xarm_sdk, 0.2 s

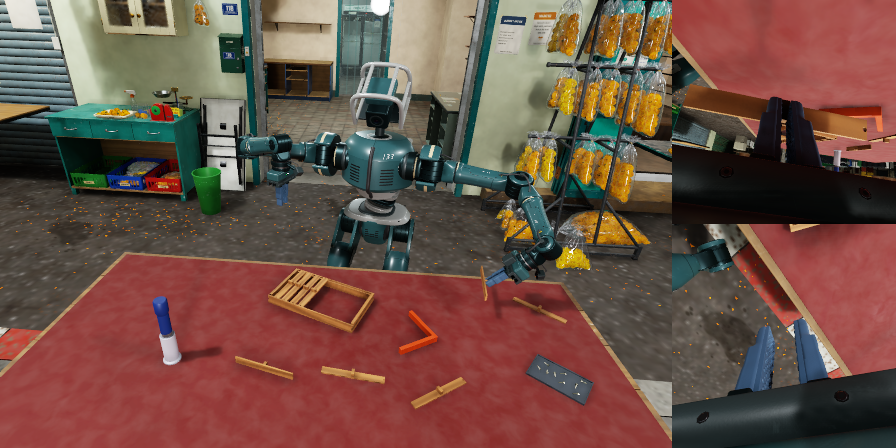R 399 -250 1035, 0 0 -100, 99 -13 0, 20. L 372 488 864, 8 -67 -74, 99 11 1, 7. Base. Camera 1558 340 1625, -84 -28 -47, -33 94 3
right.set_servo_cartesian([399.3, -250.3, 1035.1, 179.9, 0.2, 82.4])
right.set_gripper_position(152)
left.set_servo_cartesian([372.4, 488.0, 864.0, 179.6, 42.6, 95.8])
left.set_gripper_position(52)
base.move(0.0, 0.0, 0.0)

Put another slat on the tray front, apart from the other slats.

right.set_servo_cartesian([399.8, -250.3, 1034.7, 179.9, 0.1, 82.4])
left.set_servo_cartesian([372.8, 488.0, 863.8, 179.6, 42.6, 95.8])
left.set_gripper_position(0)
base.move(8.0, -28.3, 0.1)
